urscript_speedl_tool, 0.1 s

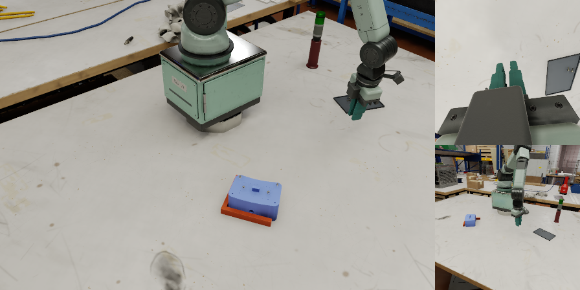R 416 722 994, -2 99 12, -26 -12 96, 11. Camera 816, 0 65 76, 100 0 0

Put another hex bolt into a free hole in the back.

speedl(in_tool([-0.138, 0.185, 0.036, 0.00, 0.00, 0.00]), a=5)
rq_move(225)
